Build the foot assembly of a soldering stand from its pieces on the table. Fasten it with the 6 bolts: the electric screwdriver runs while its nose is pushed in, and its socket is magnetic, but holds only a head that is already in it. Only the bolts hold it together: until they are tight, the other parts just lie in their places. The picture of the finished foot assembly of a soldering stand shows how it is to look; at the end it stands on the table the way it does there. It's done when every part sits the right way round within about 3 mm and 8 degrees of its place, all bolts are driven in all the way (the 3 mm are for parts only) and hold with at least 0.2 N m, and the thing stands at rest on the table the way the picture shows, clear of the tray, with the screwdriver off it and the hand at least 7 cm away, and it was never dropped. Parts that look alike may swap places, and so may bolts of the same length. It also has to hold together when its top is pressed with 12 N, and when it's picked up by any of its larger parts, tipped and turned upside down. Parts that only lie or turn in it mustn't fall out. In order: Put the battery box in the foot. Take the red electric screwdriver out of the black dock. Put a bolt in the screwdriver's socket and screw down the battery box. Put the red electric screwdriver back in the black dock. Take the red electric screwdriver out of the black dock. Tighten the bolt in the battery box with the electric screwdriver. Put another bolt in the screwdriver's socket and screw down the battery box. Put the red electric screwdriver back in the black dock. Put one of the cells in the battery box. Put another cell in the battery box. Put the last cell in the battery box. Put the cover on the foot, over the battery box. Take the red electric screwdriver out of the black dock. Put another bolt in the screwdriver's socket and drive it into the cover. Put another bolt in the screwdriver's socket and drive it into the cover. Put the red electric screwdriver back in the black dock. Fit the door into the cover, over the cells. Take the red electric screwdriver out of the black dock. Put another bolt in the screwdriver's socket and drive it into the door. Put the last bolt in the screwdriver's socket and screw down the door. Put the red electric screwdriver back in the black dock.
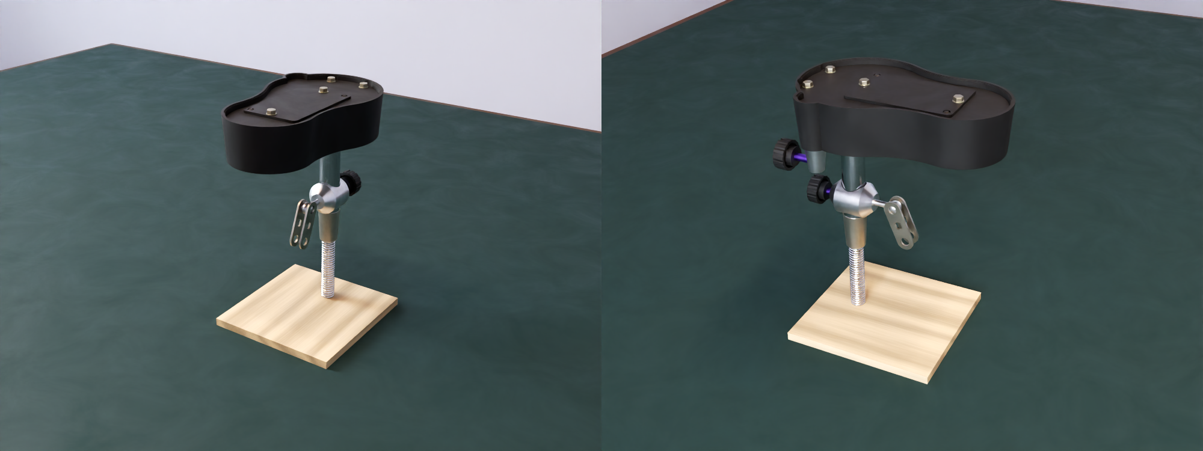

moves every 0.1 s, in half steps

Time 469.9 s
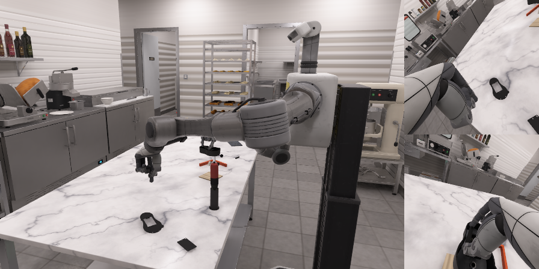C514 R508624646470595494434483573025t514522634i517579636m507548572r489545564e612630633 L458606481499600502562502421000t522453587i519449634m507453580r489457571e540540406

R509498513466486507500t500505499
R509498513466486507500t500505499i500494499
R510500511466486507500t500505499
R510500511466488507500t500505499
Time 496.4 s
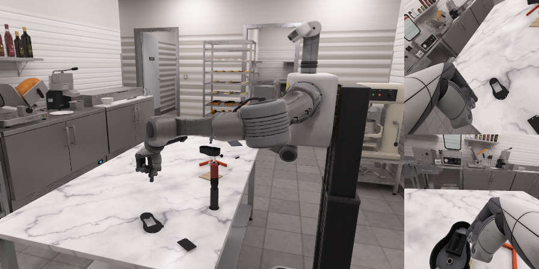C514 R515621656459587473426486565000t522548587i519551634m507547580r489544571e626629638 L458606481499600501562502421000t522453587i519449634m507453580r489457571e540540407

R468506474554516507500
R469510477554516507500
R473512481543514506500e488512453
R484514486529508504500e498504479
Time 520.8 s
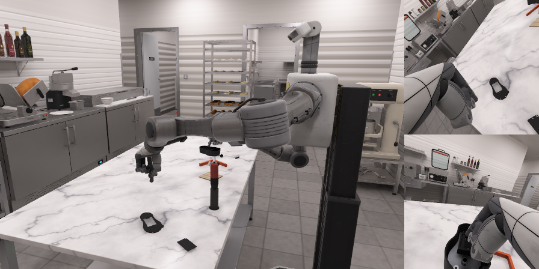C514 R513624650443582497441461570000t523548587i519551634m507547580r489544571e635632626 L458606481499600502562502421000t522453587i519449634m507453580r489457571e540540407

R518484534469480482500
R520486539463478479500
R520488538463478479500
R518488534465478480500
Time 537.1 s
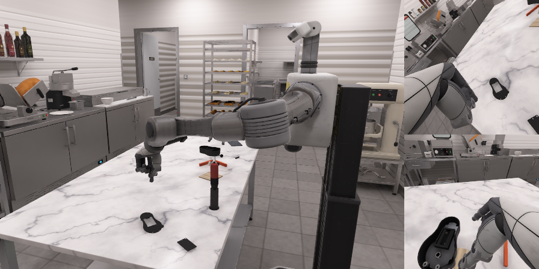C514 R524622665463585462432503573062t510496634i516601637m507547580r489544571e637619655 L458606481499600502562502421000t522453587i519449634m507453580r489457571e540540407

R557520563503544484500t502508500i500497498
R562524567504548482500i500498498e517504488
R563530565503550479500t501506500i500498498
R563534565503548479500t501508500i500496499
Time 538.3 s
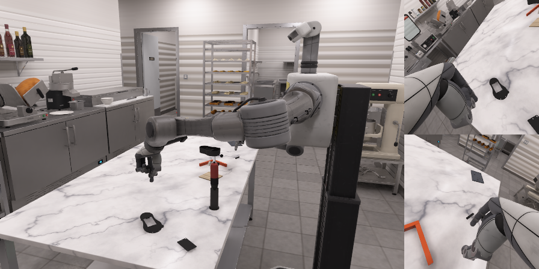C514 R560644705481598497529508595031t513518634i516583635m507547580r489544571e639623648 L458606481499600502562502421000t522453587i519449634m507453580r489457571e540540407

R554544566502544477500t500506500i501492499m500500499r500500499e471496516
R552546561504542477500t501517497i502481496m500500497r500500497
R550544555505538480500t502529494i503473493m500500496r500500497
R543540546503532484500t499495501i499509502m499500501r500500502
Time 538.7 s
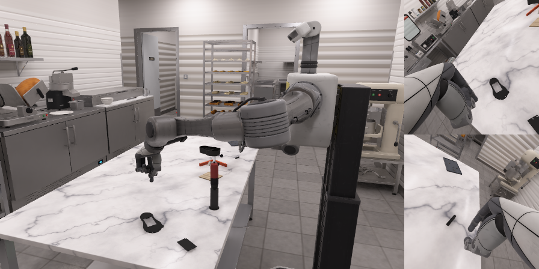C514 R571654718495600502555501583000t517538630i519560631m507547577r490544568e633622651 L458606482499600502562502421000t522453587i519449634m507453580r489457571e540540407

R534532537502524486500i498519504
R523524526502518490500t497483503
R516516518503512493500
R510508511502506496500e493494510
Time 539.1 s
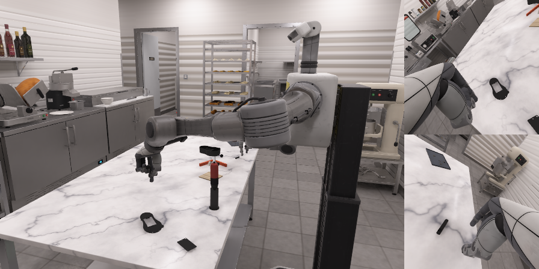C514 R575659723502600503565496576029t513519634i517582636m506547580r489544572e630622652 L458606482499600502562502421000t522453587i519449634m507453580r489457571e540540406

R505502504501502498500
hold
R503500499
hold
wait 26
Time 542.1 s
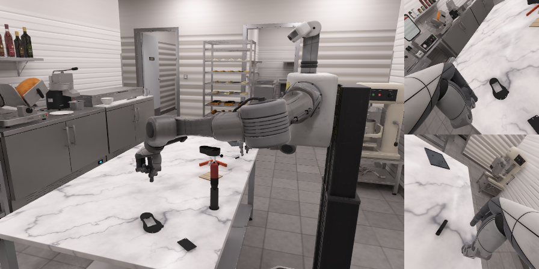C514 R575659723503600503565496576029t513519634i517582636m506547580r489544572e630621653 L458606481499600502562502421000t522453587i519449634m507453580r489457571e540540407

R498502504
R491504509
R484510517
R473514525
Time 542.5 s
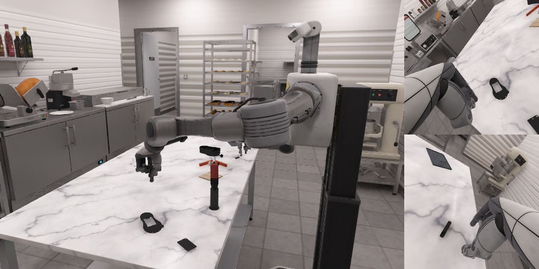C514 R573661725503600503565496576029t513519634i517582636m506547580r489544572e628621654 L458606481499600502562502421000t522453587i519449634m507453580r489457571e540540407

R468520532500502500500
R466522533
R470524528499500502500
R474524523
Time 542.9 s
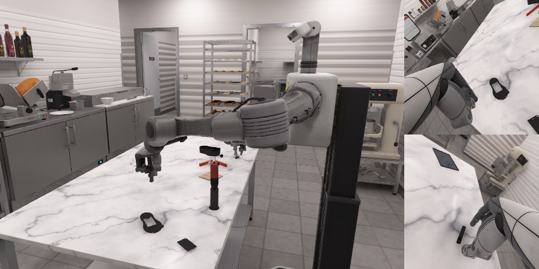C514 R566666732503600502566497575029t513519634i517582636m506547580r489544572e618619657 L458606482499600501562502421000t522453587i519449634m507453580r489457571e540540407

R484522515
R492518507
R499512502
R502506501
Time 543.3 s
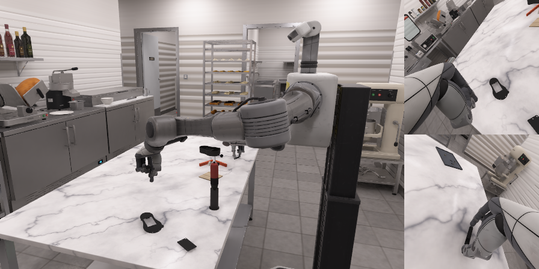C514 R564669734502600502565497575029t513519634i517582636m506547580r489544572e615618658 L458606481499600502562502421000t522453587i519449634m507453580r489457571e540539406

hold
R503504499
hold
hold
hold
hold
R503506499
Rt500501500
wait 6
R504508502
hold
R503508499
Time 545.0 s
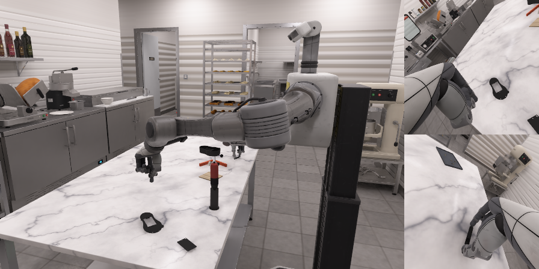C514 R564669734502600502565497576029t513519634i517582636m506547580r489544572e615618658 L458606481499600502562502421000t522453587i519449634m507453580r489457571e540540407

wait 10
Rt500500501
hold
Rt500501500i500498500
Rt501504500i500495500
Rt501505500i500495500
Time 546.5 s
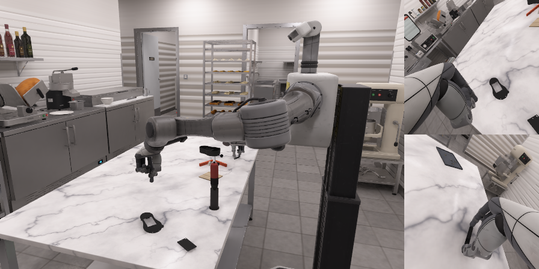C514 R564669733502600502565497576027t514520634i517580636m506547580r489544572e615618658 L458606481499600502562502421000t522453587i519449634m507453580r489457571e540540407

Ri500495500
Rt501506500i499494500
Rt500502499i499498499
Rt500507499i500495499m500500499r500500498
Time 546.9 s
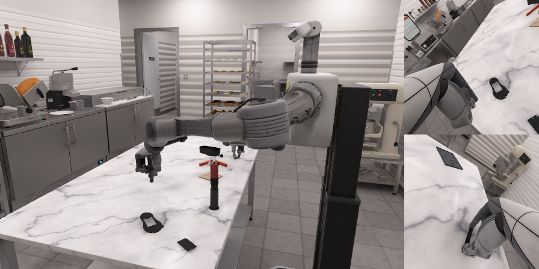C514 R563669733502600502565497576025t514520634i516577635m506547580r489544572e615618658 L458606481499600502562502421000t522453587i519449634m507453580r489457571e540540407

Rt501508499i501494499m501500497r500500497
Rt501508499i501495499m501500496r500500497
Rt501508499r500500497
Rt500508499m500500497r500500497
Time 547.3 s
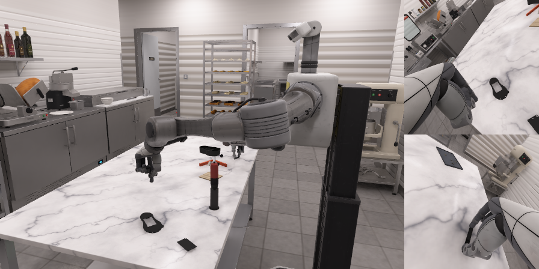C514 R563669733502600502565497576025t514521634i517576635m507547576r489544567e615618658 L458606481499600502562502421000t522453587i519449634m507453580r489457571e540540407

Rt500508499m500500497r500500497
Rt500508499r500501497
Rt500508499m500501498
Rt500508499
Rt500508499
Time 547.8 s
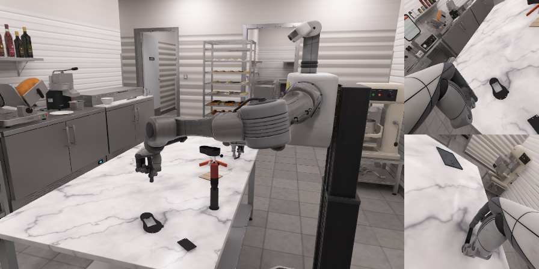C514 R563669733502600502565497576025t514521634i517576635m507548572r489545564e615618658 L458606481499600502562502421000t522453587i519449634m507453580r489457571e540540407

Rt500508499
Rt500508499
Rt500508499
Rt500508499
Rt500508499
Rt500508499
Rt500508499
R504506502t500508499
R504504502t500508499
R504494502501498498500t500508499
R504482500501494498500t500508499e512496508
R506466492501482498500t500507499i500494499
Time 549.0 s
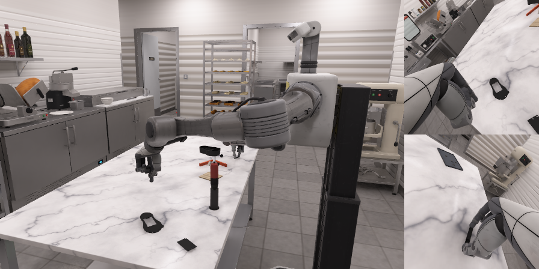C514 R564668734502600502564497577024t514522634i517577635m507548572r489545564e616618659 L458606482499600502562502421000t522453587i519449634m507453580r489457571e540540407

R510454483500468500500t500507499
R510448472500452500500t500507499
R511446466498442499500t500507499
R509448460498434499500t500507499e596482510
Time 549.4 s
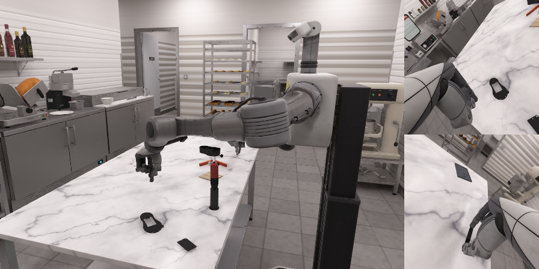C514 R566658728502600503537496593024t514522634i516577635m507548572r489545564e631617659 L458605481499600502562502421000t522453587i519449634m507453580r489457571e540539406

R504450456497430501500t499507499i501494499
R501450454497430501500t499507499
R499450453497430501500t499506499e584460518
R496452450497430501500t499506499
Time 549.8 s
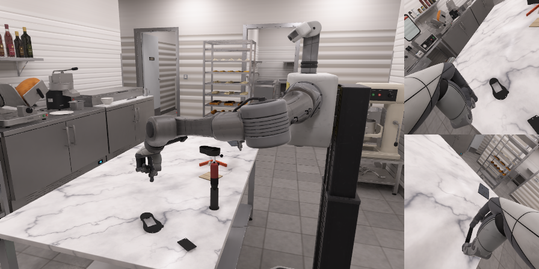C514 R566647719501600504487497599024t514522634i516577635m507548572r489545564e650611662 L458605482499600502562502421000t522453587i519449634m507453580r489457571e540540407

R493456447497430501500t499506499
R490460445497430501500t499506499
R487462446497430501500t499506499e553436533
R485464445496430500500t499506499
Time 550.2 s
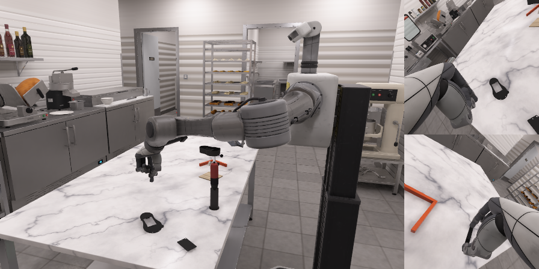C514 R564639708501600504441497580024t514522634i516577635m507548572r489545564e664600667 L458606481499600502562502421000t522453587i519449634m507453580r489457571e540540407

R486464443496430500500t499506499
R483466444494430499500t499506499
R483466446493430497500t499506499
R478466446492432494500t499506499
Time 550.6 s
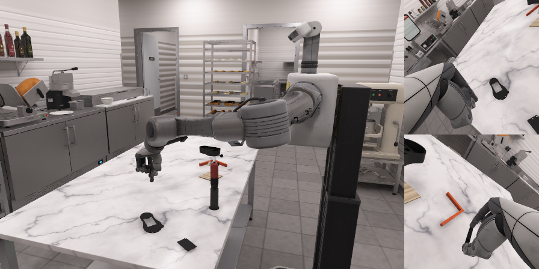C514 R560632697502600501409501541024t514522634i516577635m507548572r489545564e669584676 L458605482499600502562502421000t522453587i519449634m507453580r489457571e540540407

R476466445489434491500t499506499
R470468445486434487500t498506499
R470470445488432483500t498506499
R468472444488432483500t498506499
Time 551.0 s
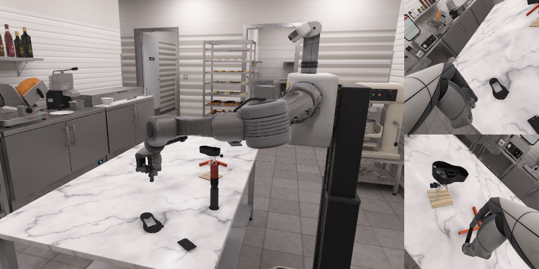C514 R555626685512599498401512494024t514522634i516577635m507548572r489545564e659564690 L458605482499600501562502421000t522453587i519449634m507453580r489457571e540540407

R466472443486434483500t498506499e405464541
R465474442487436481500t498506499
R465476442487434481500t498506499
R462478443487434481500t498506499
